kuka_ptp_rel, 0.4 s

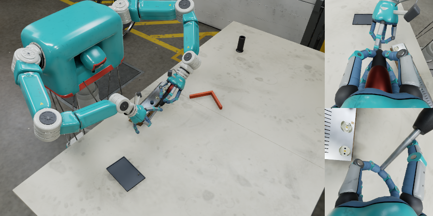R joints 70 41 -77 106 -117 46 -70, 457 -7 76, 24 56 -80, 91 -41 -1, 0, tips 0 -5 110, 76 0 121, 0 6 109, -75 0 122. L joints 87 55 -95 92 -28 42 -125, 477 83 159, -11 -77 -63, -76 -34 55, 22, tips 0 19 121, 17 0 122, 0 -17 122, -18 0 121. Torso joints 399. Base. Camera 1098 -713 1091, -45 56 -70, 78 63 0

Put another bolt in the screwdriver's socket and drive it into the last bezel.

R: PTP_REL {A1 0.95, A2 0.34, A3 -0.42, A4 0.46, A5 0.32, A6 -0.13, A7 0.62}
L: PTP_REL {A1 6.43, A2 -0.41, A3 -8.25, A4 0.71, A5 8.13, A6 -2.15, A7 20.56}
L: GRIP(7.7)
SET_torso({t1 -3.7})
